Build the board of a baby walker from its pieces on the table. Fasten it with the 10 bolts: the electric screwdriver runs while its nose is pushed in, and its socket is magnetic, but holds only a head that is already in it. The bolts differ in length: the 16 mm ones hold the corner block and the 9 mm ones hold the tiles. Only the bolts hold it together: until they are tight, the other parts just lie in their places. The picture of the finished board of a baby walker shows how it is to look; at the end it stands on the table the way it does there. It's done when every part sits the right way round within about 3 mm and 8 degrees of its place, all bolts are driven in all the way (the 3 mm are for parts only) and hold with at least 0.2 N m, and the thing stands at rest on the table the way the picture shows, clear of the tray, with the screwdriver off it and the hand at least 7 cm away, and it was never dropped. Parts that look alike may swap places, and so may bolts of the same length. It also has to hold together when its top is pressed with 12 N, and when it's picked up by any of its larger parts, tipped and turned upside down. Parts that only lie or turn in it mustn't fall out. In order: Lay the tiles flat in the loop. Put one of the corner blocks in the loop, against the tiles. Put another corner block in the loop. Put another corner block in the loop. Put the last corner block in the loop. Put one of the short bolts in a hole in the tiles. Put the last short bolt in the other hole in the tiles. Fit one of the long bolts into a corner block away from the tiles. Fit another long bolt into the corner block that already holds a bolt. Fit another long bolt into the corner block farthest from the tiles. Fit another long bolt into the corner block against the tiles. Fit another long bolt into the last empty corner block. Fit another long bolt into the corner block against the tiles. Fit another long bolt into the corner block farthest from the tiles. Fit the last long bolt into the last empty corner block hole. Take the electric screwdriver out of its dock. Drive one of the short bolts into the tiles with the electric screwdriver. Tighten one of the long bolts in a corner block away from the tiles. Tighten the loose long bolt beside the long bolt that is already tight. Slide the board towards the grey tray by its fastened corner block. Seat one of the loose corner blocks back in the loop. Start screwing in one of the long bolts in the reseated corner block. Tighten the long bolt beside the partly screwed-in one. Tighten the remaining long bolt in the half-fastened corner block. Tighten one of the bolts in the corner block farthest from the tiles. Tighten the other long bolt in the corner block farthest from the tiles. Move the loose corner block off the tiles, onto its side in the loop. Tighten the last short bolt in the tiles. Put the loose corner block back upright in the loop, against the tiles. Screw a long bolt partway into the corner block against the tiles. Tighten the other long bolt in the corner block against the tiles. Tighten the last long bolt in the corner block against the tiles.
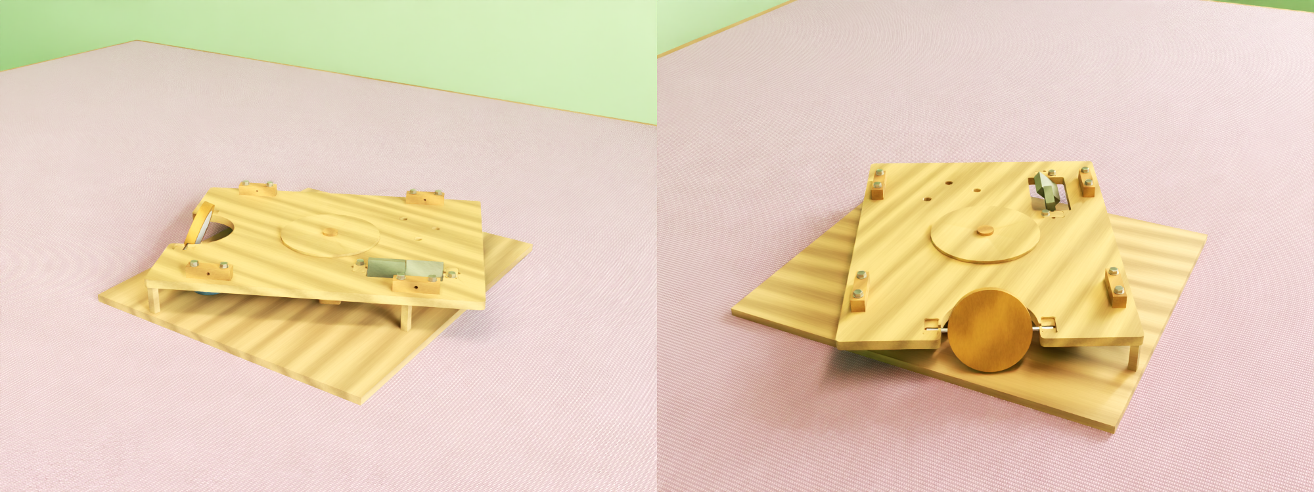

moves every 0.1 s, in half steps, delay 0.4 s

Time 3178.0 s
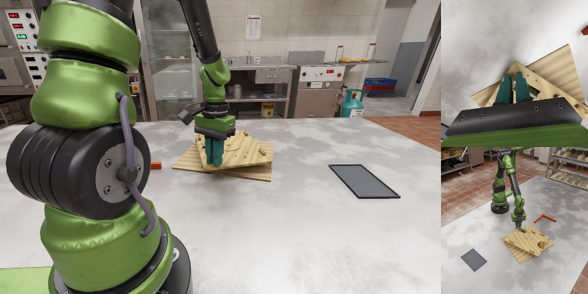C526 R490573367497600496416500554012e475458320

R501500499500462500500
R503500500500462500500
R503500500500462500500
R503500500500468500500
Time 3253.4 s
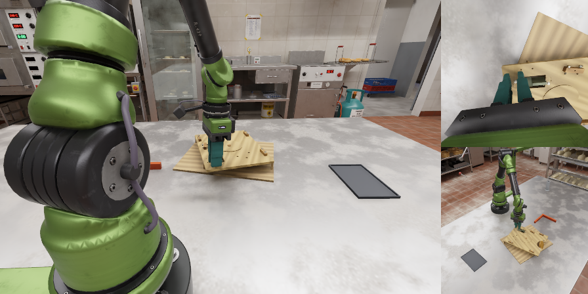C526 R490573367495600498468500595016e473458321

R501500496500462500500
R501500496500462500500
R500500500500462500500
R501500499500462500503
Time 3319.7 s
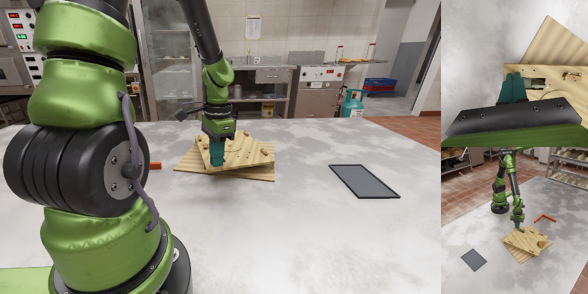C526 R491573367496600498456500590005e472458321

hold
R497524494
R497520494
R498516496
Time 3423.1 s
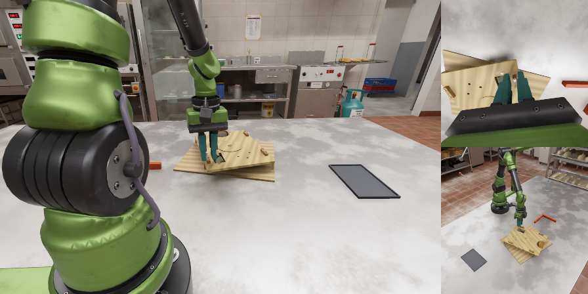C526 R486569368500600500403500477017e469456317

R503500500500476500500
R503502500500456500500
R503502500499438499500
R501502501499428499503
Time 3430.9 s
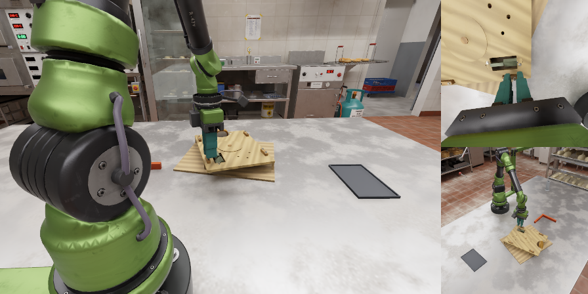C526 R487568370501600499532499405014e475456316

hold
R500500500
R500500500500500500497
hold
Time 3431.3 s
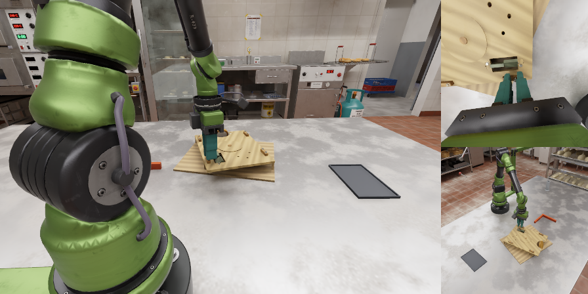C526 R487569370501600499533499405014e475457317

hold
hold
hold
hold
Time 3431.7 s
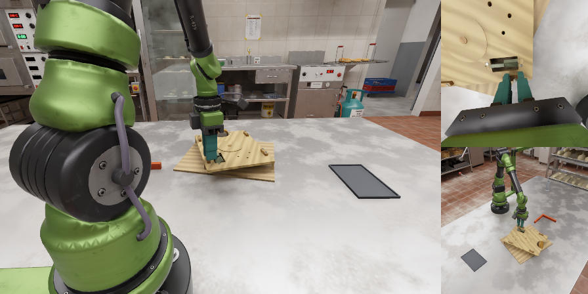C526 R487569370501600499533499405017e475457317

hold
hold
R500500500500500500503
hold
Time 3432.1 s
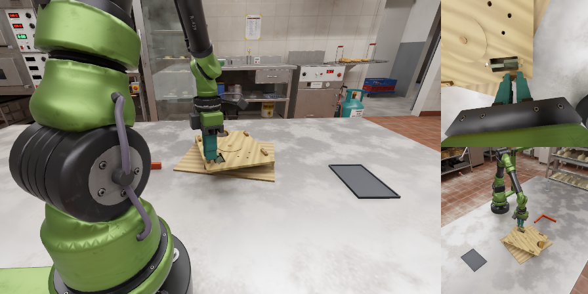C526 R487570370501600499533499405014e475457317

R501500499
hold
R500500497500502500503
R500500497500500500497
hold
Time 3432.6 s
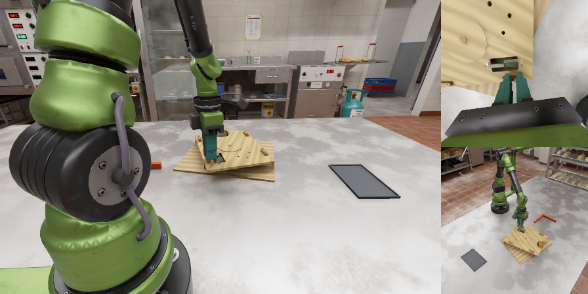C526 R487570370501600499533499405014e475457317

hold
hold
hold
hold
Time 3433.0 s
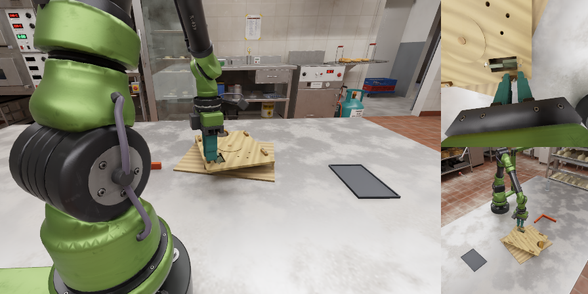C526 R487570370501600499532499405017e475457317

hold
R500498500500500500503
hold
hold
R501500501500500500497
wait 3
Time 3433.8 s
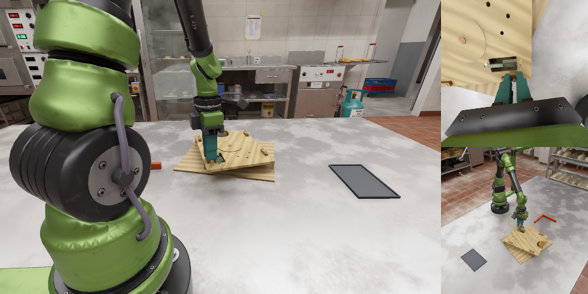C526 R487569370501600499533499405016e475456317

hold
hold
hold
hold
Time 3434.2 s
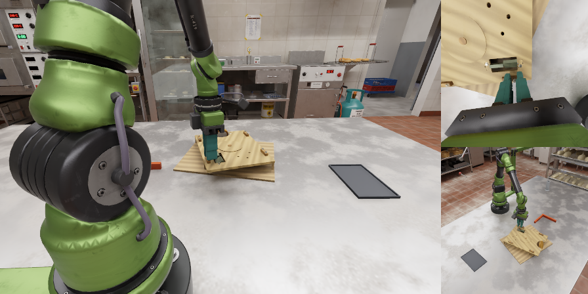C526 R487569370501600499533499405013e475457317

hold
hold
hold
hold
R500500500500500500497
hold
hold
hold
R500500500500500500497
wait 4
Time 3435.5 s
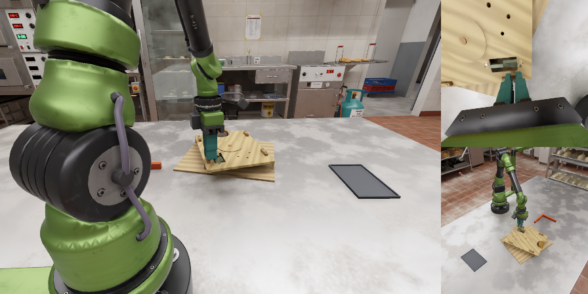C526 R487569370501600499533499405005e475457317

hold
hold
hold
hold
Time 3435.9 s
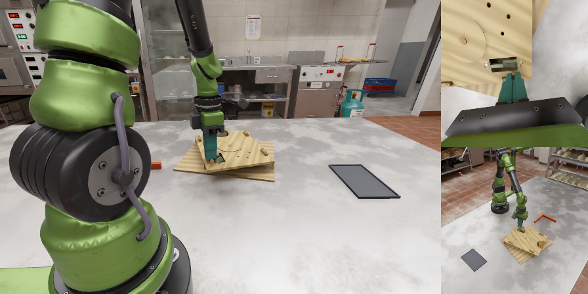C526 R487569370501600499533499405005e475456317

hold
R500500500500502500500
R500500500501512501500
R501500499501526501500
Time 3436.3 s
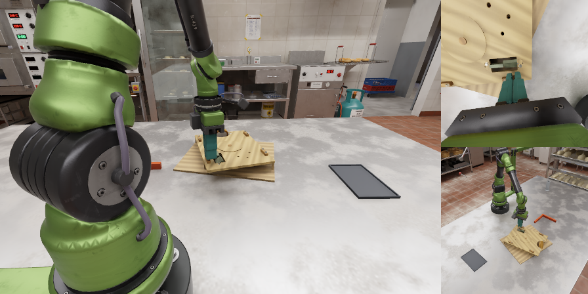C526 R487569370501600499533499405005e475456317

R501500499500542500500
R501500499500554500500
R501500496500560500500
R501500496500560500500
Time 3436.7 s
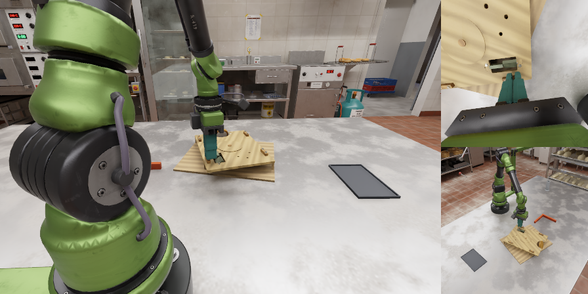C526 R487569370500600500527500404005e475456317

R500500497500560500500
R500500497500562500500
R500500497499562499500
R498500496499560499500
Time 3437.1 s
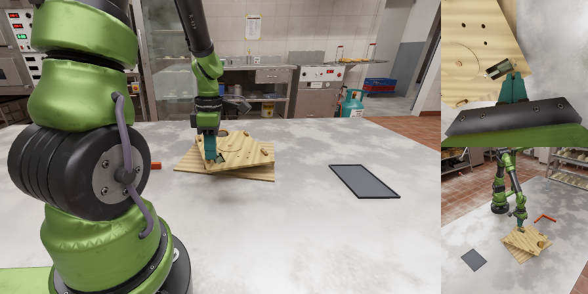C526 R488569369500600500487500401005e474456317

R497500497500560500500
R497500497500562500500
R497500497500562500500
R497500497500560500500
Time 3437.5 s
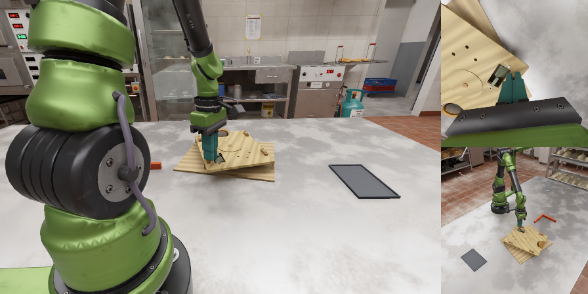C526 R487569369500600499445499416005e472456317

R496500499500560500500
R496502499500562500500
R497502500500562500500
R497502500500560500500
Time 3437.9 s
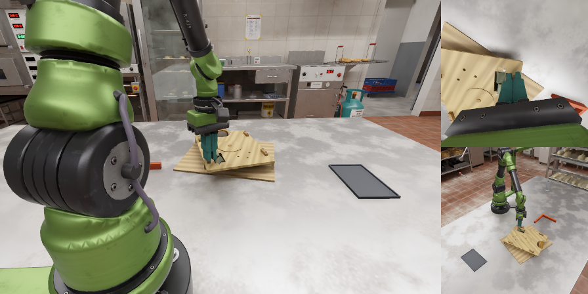C526 R487569368500600500414500449005e471456317

R497502500500560500500
R499502501500562500500
R499502501500562500500
R497502503501562499500
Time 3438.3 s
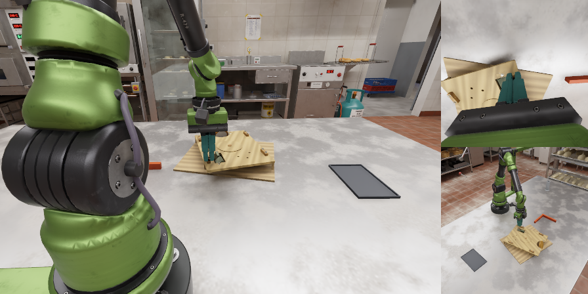C526 R486569368500600500400500492005e469456317

R497502503501560499500
R499502504500560500500
R499502504500562500500
R500502503500562500500
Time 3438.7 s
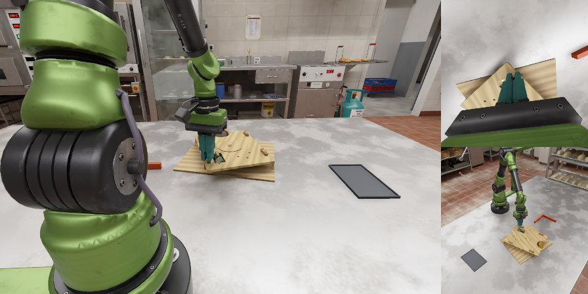C526 R485569368500600500407500536005e467456318

R500502503501560499500
R500502503501560499500
R500502503500562500500
R500502503500560500500
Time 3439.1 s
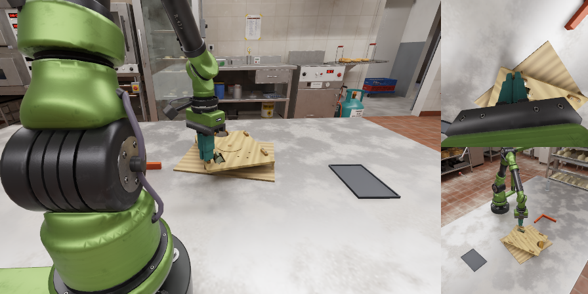C526 R485569368500600500432500573005e465456318

R500502503500550500500
R501502501500536500500
R501502501500520500500
hold
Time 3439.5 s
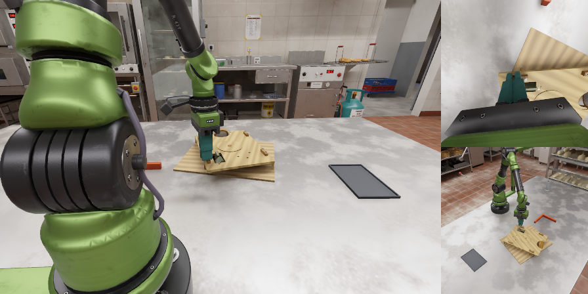C526 R485569369500600500466500594005e463456319

hold
hold
hold
R501502499501500499506
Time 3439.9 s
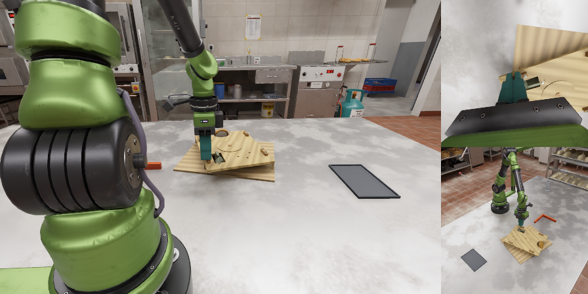C526 R484569369500600500493500600005e462457320

hold
hold
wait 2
R500502500
R500500500
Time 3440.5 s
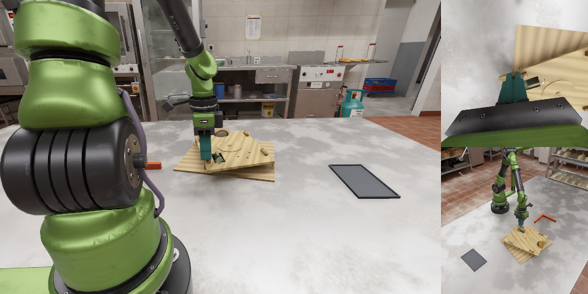C526 R484569369500600501494499600005e462456320

R500496500
R500492500
R499490499
R497492500
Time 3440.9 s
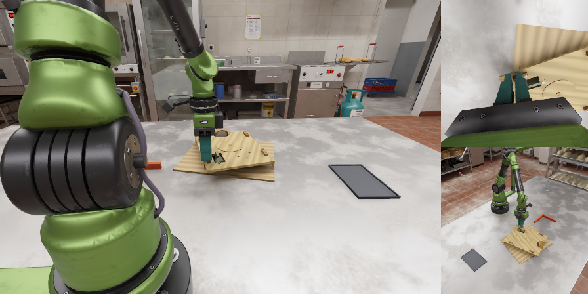C526 R485570369500600500494500600011e462456320

R500496500
R501498501499494499504
R501500499497480500500
R501500499499462501500
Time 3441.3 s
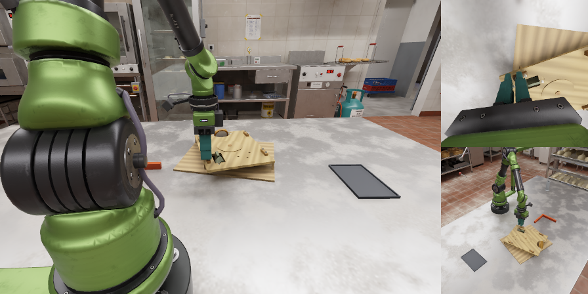C526 R485568369500600501494499600011e462456319

R501500499500442500500
R500500497500428500497
R501500496500424500500
R503500497500424500500
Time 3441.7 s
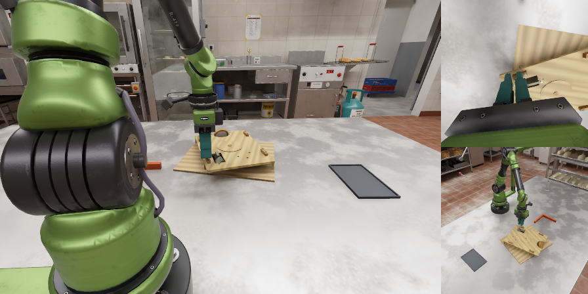C526 R484568369501600500487500599013e462456318

R503498497500424500507
R503498497500422500500
R503500497500422500500
R506500497500424500500
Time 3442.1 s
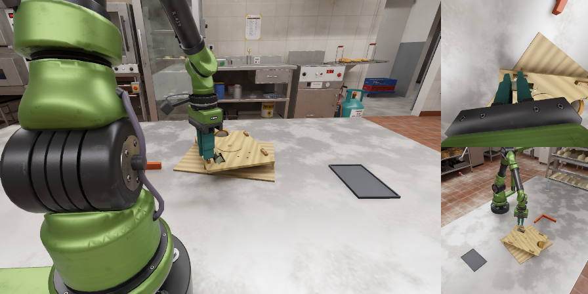C526 R485568369500600500443500582015e464456317

R504500498499424501500
R504500501499424501500
R504500501500422500500
R503500500500422500500
